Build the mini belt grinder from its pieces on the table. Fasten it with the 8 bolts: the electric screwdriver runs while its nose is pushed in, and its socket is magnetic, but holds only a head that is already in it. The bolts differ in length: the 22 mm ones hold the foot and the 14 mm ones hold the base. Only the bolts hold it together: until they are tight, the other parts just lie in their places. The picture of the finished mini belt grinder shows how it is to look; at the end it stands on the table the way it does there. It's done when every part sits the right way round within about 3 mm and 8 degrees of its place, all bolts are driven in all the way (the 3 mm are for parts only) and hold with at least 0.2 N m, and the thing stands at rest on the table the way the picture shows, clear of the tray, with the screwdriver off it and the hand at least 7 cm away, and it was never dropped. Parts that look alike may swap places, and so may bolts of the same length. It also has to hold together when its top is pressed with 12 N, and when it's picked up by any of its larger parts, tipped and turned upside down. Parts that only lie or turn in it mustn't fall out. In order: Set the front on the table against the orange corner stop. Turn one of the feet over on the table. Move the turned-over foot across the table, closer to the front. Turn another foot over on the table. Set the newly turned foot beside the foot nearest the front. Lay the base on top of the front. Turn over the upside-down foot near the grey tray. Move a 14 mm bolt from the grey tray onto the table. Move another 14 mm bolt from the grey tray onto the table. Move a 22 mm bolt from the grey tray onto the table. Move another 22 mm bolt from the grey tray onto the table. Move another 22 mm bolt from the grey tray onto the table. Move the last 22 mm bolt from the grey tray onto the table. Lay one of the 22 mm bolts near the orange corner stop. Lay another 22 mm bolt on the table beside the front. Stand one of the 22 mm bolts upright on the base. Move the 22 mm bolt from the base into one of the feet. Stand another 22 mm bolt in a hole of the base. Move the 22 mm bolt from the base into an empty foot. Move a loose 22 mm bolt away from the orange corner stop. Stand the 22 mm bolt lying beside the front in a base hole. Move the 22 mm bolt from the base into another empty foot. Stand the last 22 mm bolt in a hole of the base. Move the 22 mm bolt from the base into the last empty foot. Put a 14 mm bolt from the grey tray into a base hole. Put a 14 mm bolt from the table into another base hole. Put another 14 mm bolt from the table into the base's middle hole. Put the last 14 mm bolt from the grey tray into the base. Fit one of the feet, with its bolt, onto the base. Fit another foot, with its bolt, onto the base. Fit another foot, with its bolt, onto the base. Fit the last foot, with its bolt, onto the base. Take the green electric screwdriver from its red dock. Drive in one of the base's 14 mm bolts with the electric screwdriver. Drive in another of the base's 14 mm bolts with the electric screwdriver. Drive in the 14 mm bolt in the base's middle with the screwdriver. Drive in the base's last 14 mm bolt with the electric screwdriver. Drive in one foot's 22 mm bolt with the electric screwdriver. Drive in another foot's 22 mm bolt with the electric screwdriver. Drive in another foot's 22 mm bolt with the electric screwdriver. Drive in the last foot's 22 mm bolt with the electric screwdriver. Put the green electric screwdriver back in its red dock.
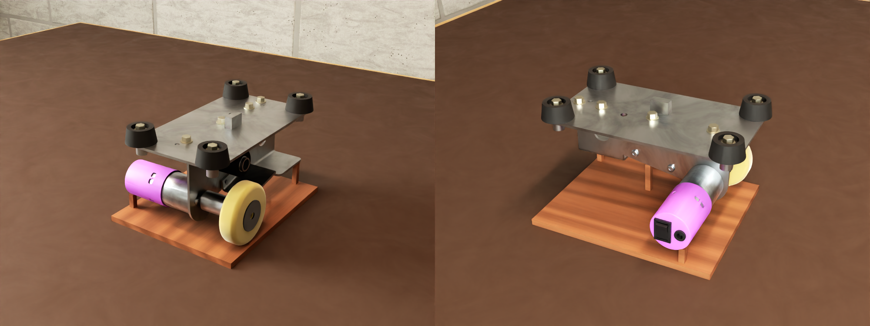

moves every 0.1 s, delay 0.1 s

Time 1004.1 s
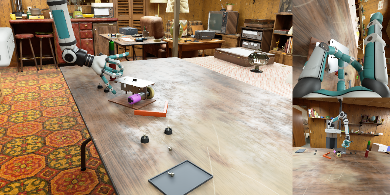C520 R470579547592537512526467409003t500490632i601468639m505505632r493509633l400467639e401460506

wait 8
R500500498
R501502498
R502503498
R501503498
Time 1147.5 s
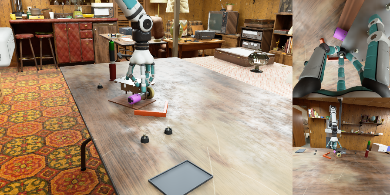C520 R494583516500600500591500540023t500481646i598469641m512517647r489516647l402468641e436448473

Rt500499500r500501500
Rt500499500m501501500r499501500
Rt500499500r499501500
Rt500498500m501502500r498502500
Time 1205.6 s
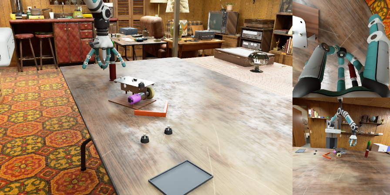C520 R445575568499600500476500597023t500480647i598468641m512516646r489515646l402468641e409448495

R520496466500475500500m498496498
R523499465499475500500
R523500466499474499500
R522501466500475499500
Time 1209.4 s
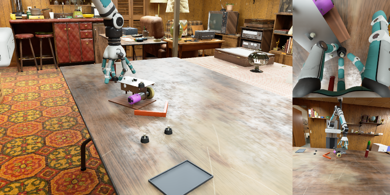C520 R463582540499600500415499552036t500474647i603467637m516521647r485520647l397467637e420444486

hold
Ri503499497l498499498
hold
hold
Rl498500498
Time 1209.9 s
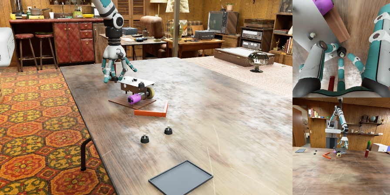C520 R463582540499600500415499552037t500473647i611464631m516521647r484522647l389464631e420444486

hold
Rl497499497
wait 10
Ri503499497
hold
hold
Ri502499498
hold
hold
hold
hold
Ri499500500
hold
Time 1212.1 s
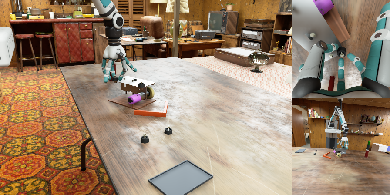C520 R463582540499600500415499552037t500473647i613463629m516521647r484522647l388464630e420444486

hold
Ri504499497
Ri504499496
hold
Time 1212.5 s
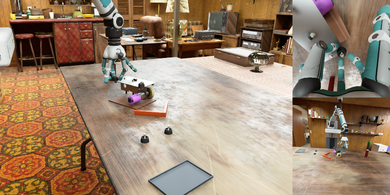C520 R463582540499600500415499552037t500473647i611464631m516521647r484522647l388464630e420444486

Ri501500499
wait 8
R500496498t500497500m501502500r499502500
R499491497m502503500r498502500
R501485495500501500500r498502500
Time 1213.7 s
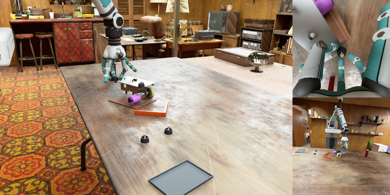C520 R463582540499600500415499552038t500473647i613463629m516522647r484522647l388464630e420444486

R505481492500503500500
R513482484500506500500
R521488472500510500500
R527495462500513500500
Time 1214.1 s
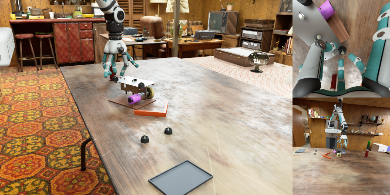C520 R465575537500600500417500556044t500471647i613463629m518524647r482524647l388464630e419440482

R528498459500514500500
R528499459500514500500
R530498461500515500500
R531498462499515499500
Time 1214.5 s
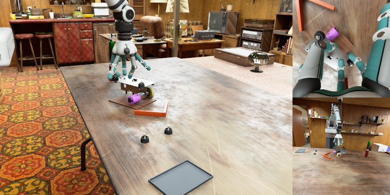C520 R477574521499600500430499571044t500471647i613463629m518524647r482524647l388464630e425437473

R530497461499514499500
R529497460500514500500
R530498460500515500500
R530500459500515500500
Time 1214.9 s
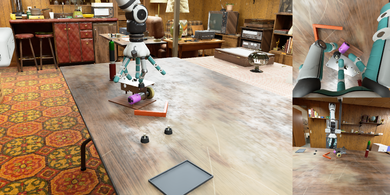C520 R491573504499600500447499585044t500471647i613463629m518524647r482524647l388464630e431438465

R530501459500514499500
R530501458499514499500
R529502458499515500500
R528507460500515500500
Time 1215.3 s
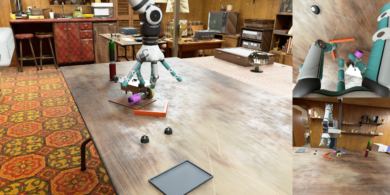C520 R504574487499600500467500594044t500471647i613463629m518524647r482524647l388464630e438440457

R528516463500515500500
R526525466500515499500
R523532470500515499500
R519532474500514499500
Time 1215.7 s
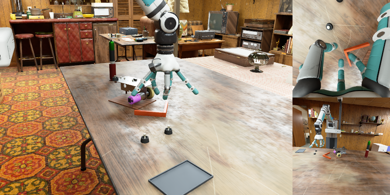C520 R517581472499600500489499599044t500471647i613463629m518524647r482524647l388464630e447448450

R516528479499512499500
R512521484499509499500
R509515489500507500500
R505509493500504500500
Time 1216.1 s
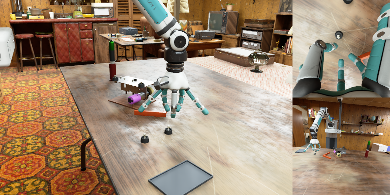C520 R525593463499600500507500600044t500471647i613463629m518524647r482524647l388464630e454459446

R502504496500502499500
hold
hold
hold
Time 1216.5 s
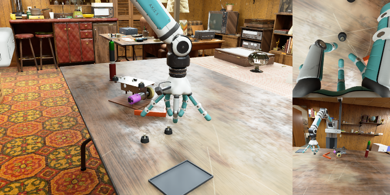C520 R526596461500600500511500599044t500471647i613463629m518524647r482524647l388464630e455461446

hold
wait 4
R497501498
R494504496
R489508492
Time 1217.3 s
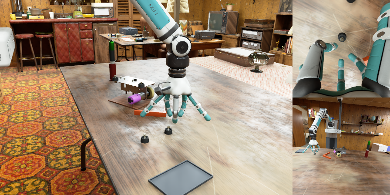C520 R526596461500600500511500599044t500471647i613463629m518524647r482524647l388464630e455461446

R485512489
R485515489
R489517492
R494516495
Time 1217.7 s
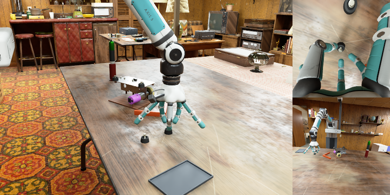C520 R521601457500600500511500599044t500471647i613463629m518524647r482524647l388464630e455461444

R498512498
R499507500
hold
hold
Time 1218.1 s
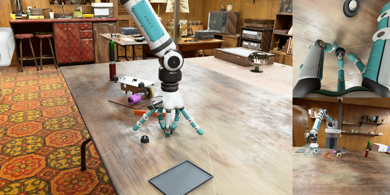C520 R520607456500600500511500599044t500471647i613463629m518524647r482524647l388464630e457464444

R499500499t500502500m499499500r501499500l499500499
Rt500506500m497496500r503497500
Rr503496500
Rt500506500m497496500r503496500
Rt500506500m497496500r503496500
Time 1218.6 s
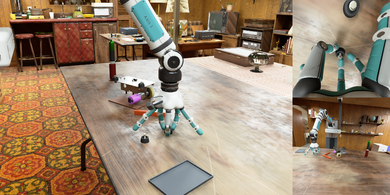C520 R519607456500600500511500599035t500475647i613463629m516521647r485521647l389464631e457464444

Rt500506500m497496500r503496500
Rt500506499m497495500r503496500
Rt500507499m496495500r503496500
Rt500501499m496495499r500499499
